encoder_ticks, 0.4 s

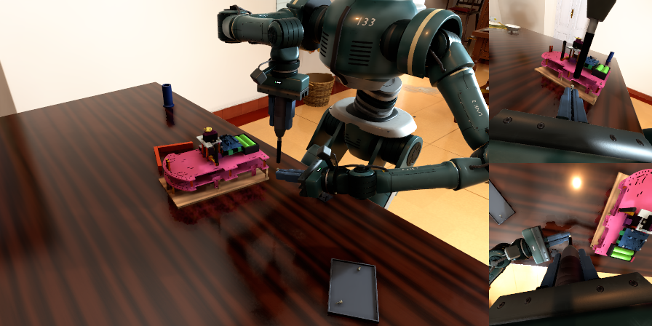R joints 94 0 -84 79 -87 97 60, 432 81 244, 0 0 -100, 34 -94 0, 31. L joints 15 50 -42 106 -55 31 -83, 432 94 99, 35 -91 -21, -94 -35 0, 2. Torso joints 375. Base. Camera 1024 696 634, -53 -68 -51, -79 62 0
3119,2047,1096,2951,1054,3149,2728,31,2222,2617,1572,3251,1420,2396,1107,2,375,0,0,2048

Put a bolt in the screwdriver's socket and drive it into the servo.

3117,2048,1095,2952,1052,3146,2728,0,2222,2618,1571,3251,1420,2396,1108,0,375,0,0,2048
